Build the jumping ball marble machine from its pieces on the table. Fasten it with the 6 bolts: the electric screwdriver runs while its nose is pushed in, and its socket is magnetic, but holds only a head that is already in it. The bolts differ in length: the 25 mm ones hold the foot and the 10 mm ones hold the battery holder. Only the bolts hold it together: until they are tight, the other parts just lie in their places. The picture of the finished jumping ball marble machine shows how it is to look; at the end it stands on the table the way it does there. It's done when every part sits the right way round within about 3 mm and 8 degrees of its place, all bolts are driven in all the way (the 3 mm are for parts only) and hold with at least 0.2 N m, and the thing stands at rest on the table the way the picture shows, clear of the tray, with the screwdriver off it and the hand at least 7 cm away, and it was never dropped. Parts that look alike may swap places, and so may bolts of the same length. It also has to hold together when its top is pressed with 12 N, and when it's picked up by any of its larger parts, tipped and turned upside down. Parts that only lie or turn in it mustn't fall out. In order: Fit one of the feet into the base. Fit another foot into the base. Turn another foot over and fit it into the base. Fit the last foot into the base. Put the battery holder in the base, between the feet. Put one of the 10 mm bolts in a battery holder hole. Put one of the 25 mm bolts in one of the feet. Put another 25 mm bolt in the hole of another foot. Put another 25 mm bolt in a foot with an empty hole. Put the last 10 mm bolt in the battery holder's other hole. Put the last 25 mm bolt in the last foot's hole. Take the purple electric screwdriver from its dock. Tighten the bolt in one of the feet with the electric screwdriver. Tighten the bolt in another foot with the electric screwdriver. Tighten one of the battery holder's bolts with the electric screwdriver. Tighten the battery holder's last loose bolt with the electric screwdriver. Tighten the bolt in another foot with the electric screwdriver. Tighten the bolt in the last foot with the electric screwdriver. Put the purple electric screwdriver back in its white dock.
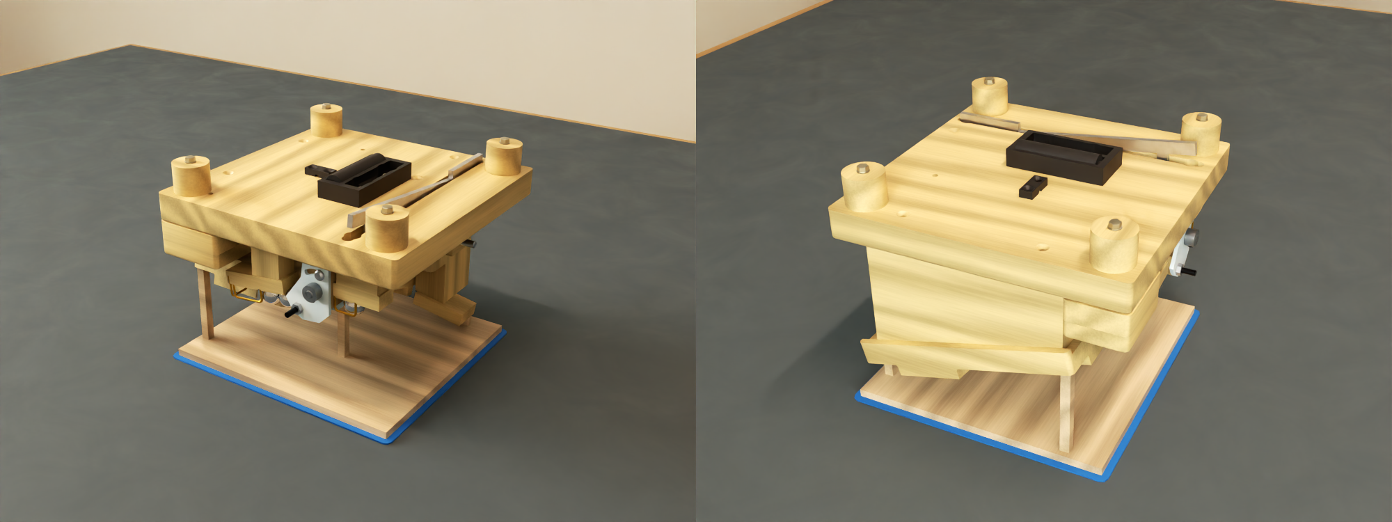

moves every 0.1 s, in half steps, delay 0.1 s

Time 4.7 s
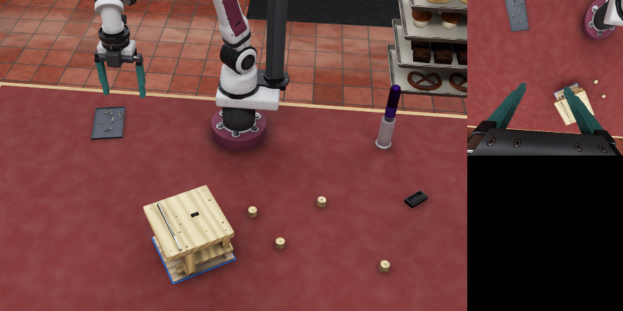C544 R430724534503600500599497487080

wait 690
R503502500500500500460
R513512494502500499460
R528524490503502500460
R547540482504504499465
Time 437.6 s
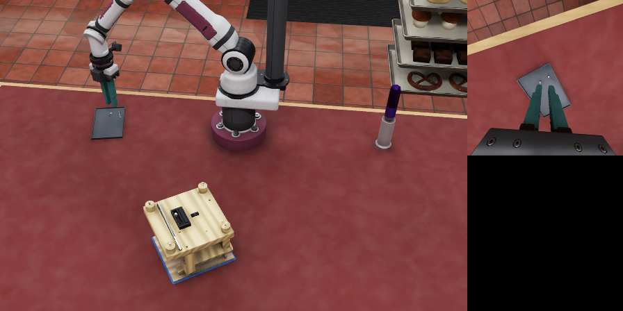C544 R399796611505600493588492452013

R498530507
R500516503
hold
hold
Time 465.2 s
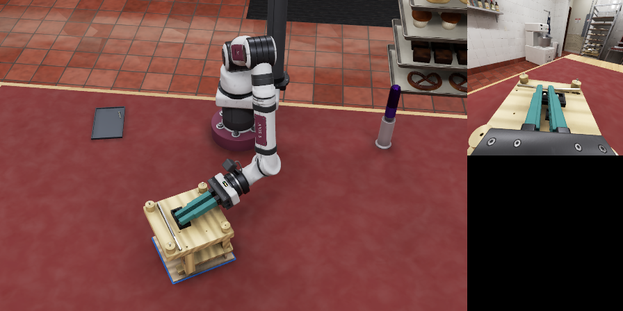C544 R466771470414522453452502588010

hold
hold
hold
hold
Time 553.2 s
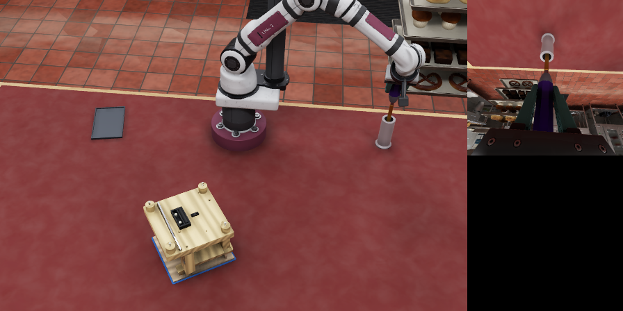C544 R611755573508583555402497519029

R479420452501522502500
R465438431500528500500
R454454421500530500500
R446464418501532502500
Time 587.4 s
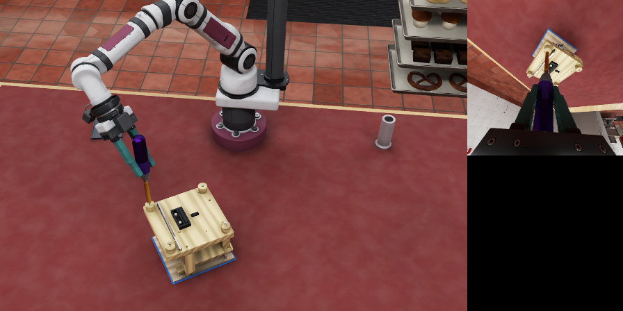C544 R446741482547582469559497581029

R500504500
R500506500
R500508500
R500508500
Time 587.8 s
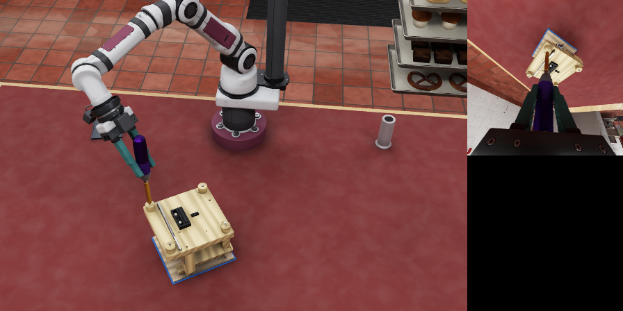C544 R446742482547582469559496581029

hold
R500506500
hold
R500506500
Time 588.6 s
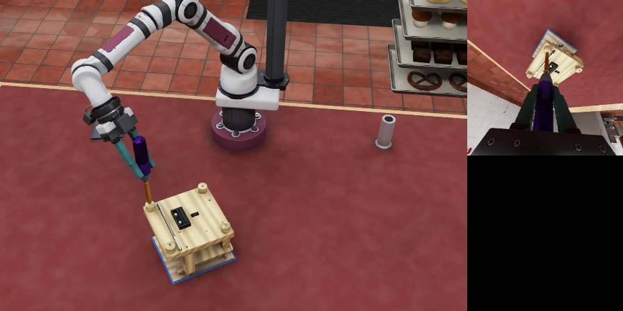C544 R446742482547582469559496581029

R500506500
hold
hold
R500506500
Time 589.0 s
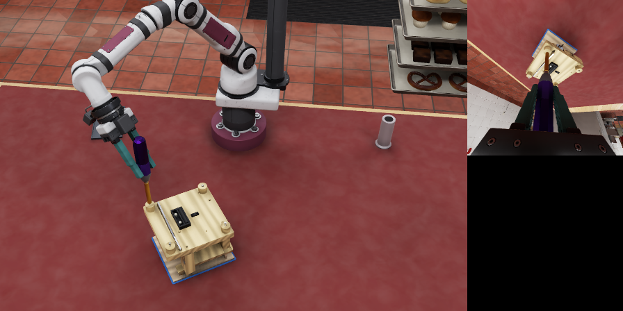C544 R446742482547582469559496581029

hold
R500506500
hold
R500506500
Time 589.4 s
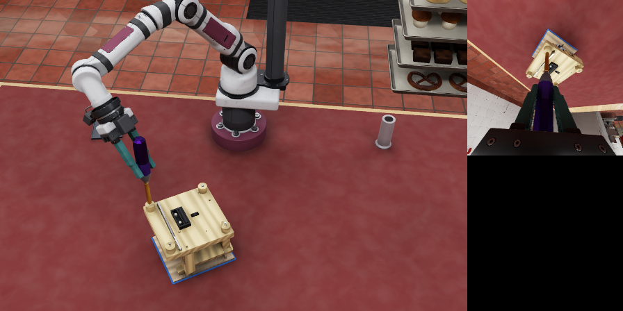C544 R446742482548582469559497581029

hold
R500506500
hold
R500506500
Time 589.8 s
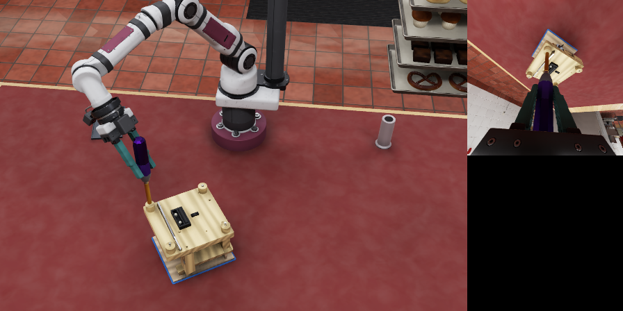C544 R446743482548582469559497581029

hold
R500506500
hold
R500506500
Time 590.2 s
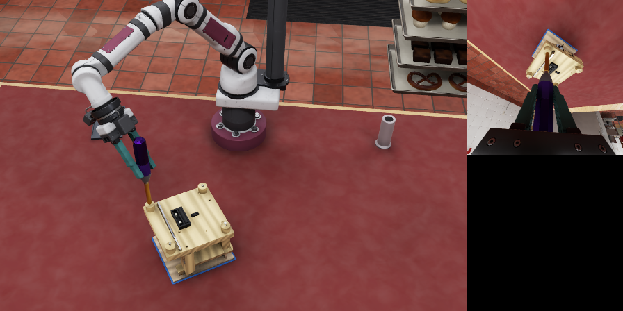C544 R446743482548582469559497581029

hold
R500506500
hold
R500506500
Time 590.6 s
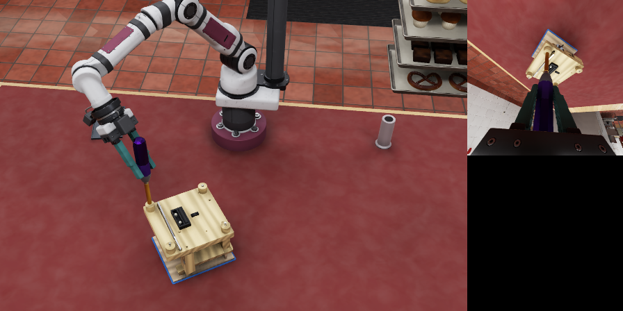C544 R446743482548582469559497581029

hold
R500506500
hold
R500506500
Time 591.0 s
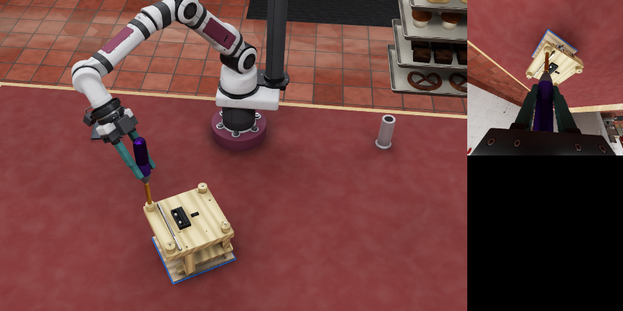C544 R446743482548582469559497581029

hold
R500506500
hold
R500506500
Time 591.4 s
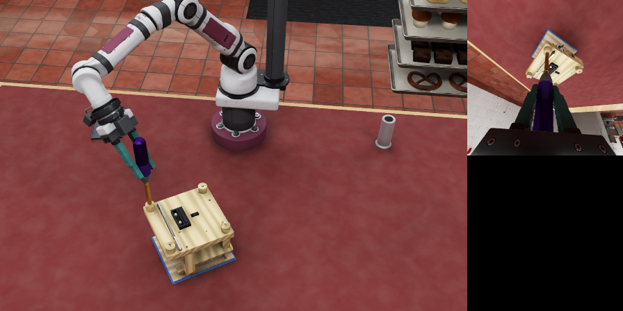C544 R446743482548582469559497581029

hold
R500506500
hold
R500506500
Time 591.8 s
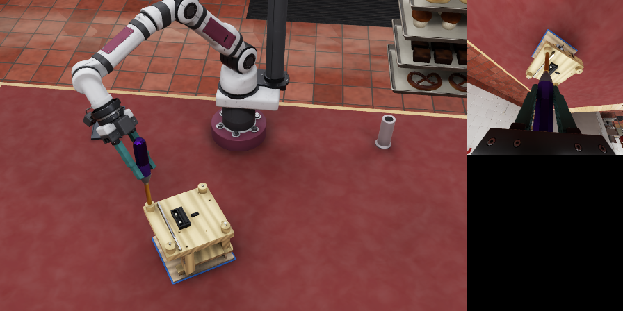C544 R446743482548582469559497581029

hold
R500506500
hold
R500506500
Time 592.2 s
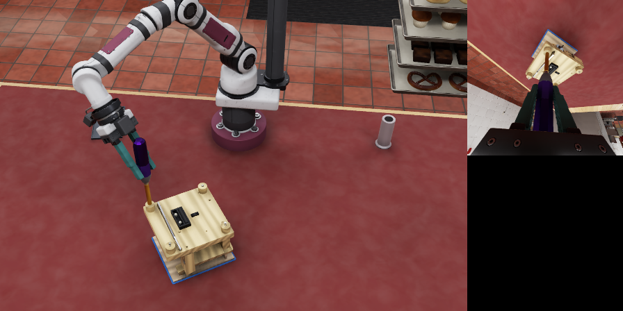C544 R446743482548582469559497581029

hold
R500506500
hold
R500506500
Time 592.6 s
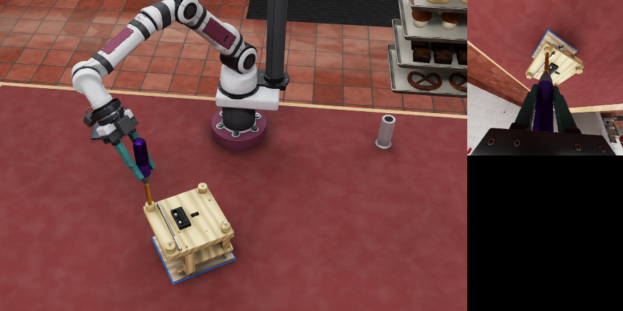C544 R446744482548582469559497581029

hold
hold
R500506500
hold
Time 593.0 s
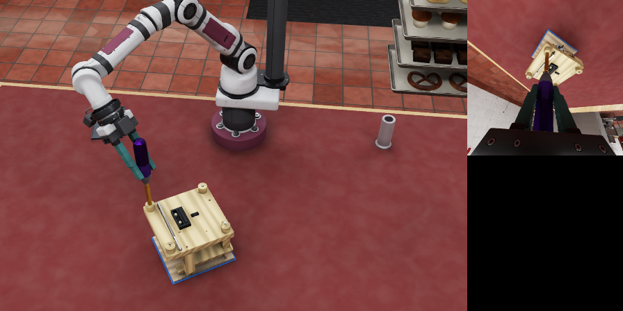C544 R446744482548582469558497581029

hold
hold
hold
hold
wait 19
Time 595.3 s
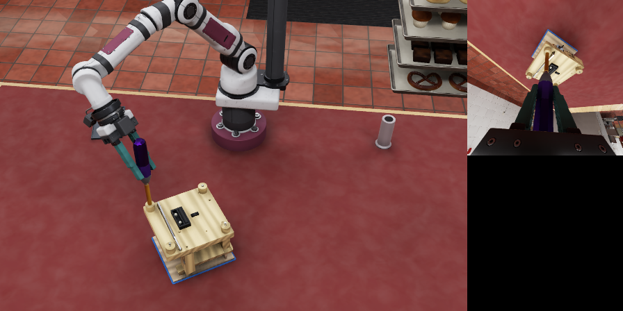C544 R446744482548582469559497581029

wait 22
R500502500
R500492500
R502478499
R508458494
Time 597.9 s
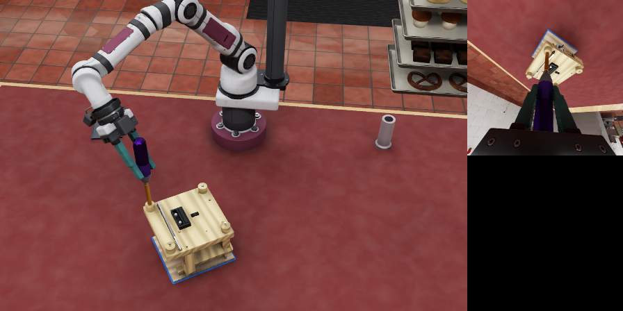C544 R446743482548582469559497581029

R522446490
R552460478
R574486471499500498500
R564514477
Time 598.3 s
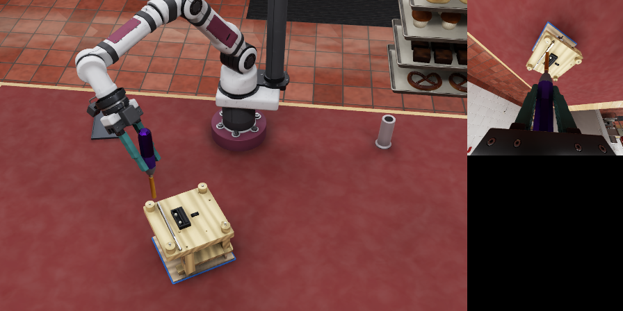C544 R452734480547583469559497581029

R540532486
R519532495
R506524501
R500512500
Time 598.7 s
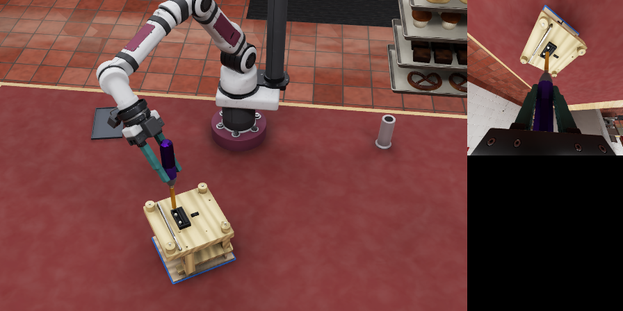C544 R462740476548582469559497581029

hold
hold
hold
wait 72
R500502503
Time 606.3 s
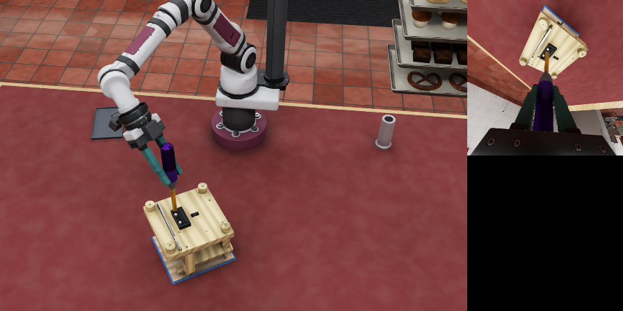C544 R462741476547582469559497581029

R501506504
R500508503
R498510501
R500510500
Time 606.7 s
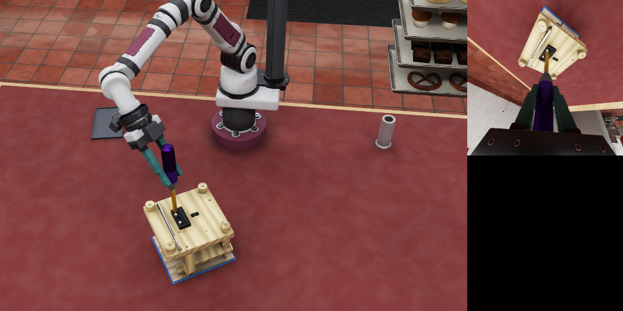C544 R462743476547582469559497581029

R500508500
R500506500
R500506500
R500504500
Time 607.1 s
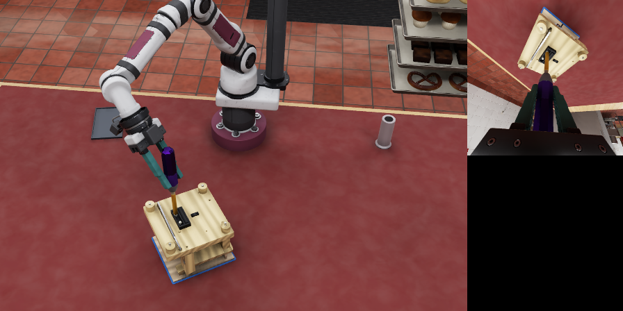C544 R462745476548582469559497581029

R501502502
R501504502
R500508500500500500500
R500510500
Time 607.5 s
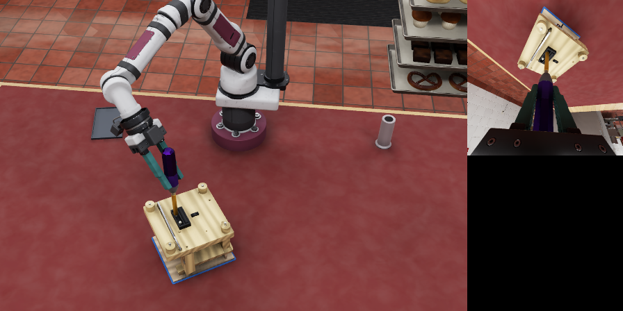C544 R462746476547582468559497581029

R500510500
hold
R500508500
hold
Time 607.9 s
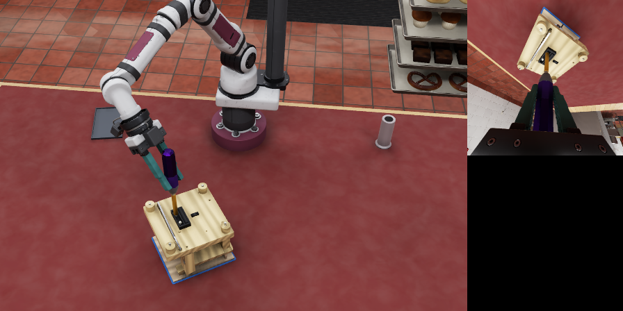C544 R462746476548582468559497581029

hold
hold
hold
R500506500
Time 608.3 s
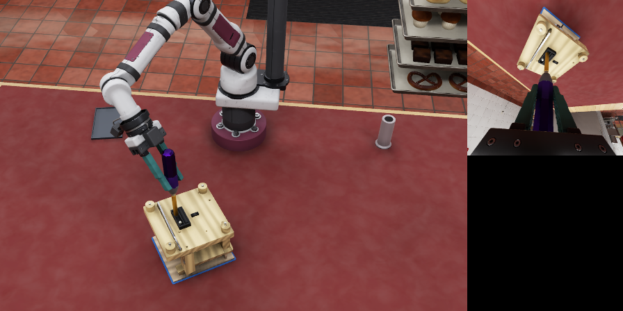C544 R462747476548582468559497581029

hold
R500506500
hold
R500506500
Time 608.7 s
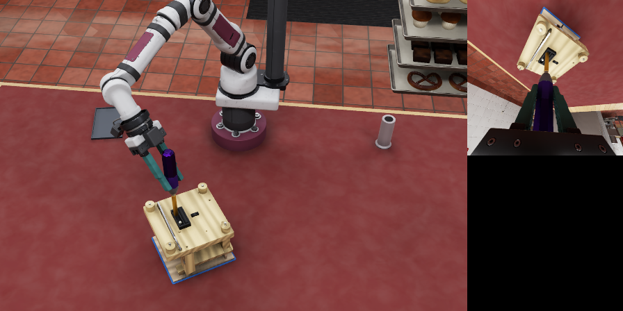C544 R462747476548582468559497581029

hold
R500506500
hold
R500506500
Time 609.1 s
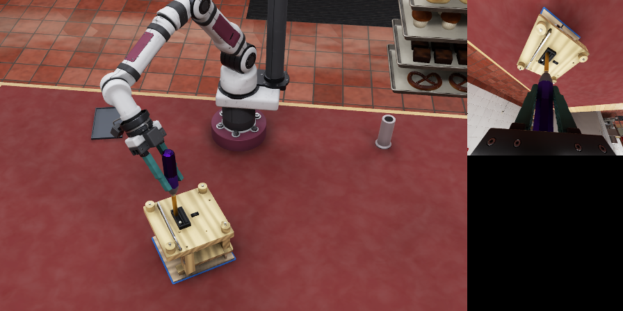C544 R462747476548582468559497581029

hold
R500506500
hold
R500506500
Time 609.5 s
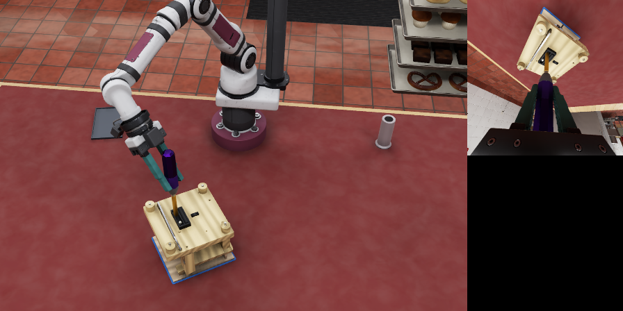C544 R462747477548582468559497581029

hold
R500506500
hold
R500506500
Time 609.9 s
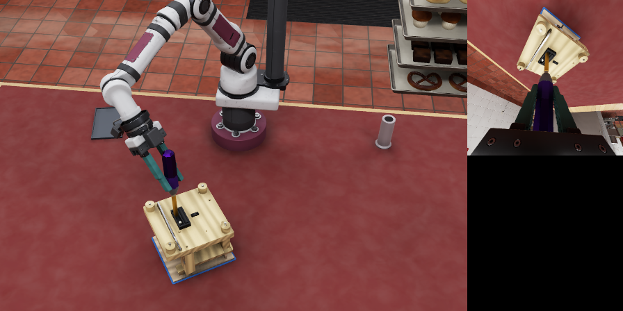C544 R462747477548582468559497581029

hold
R500506500
hold
R500506500
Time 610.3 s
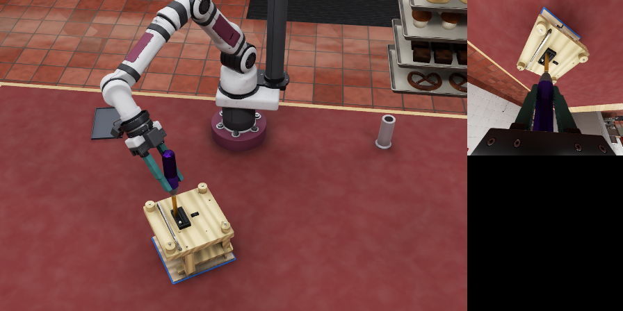C544 R462747477548582468559497581029

hold
R500506500
hold
R500506500
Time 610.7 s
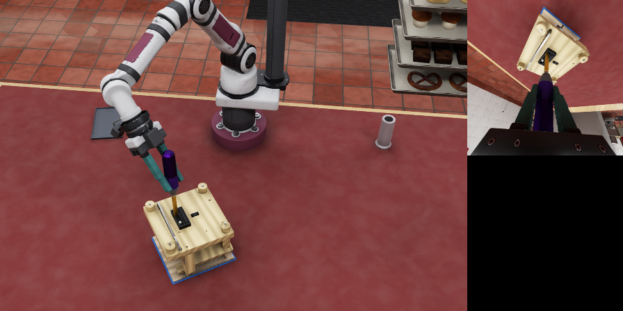C544 R462748477548582468559497581029

hold
R500506500
hold
hold
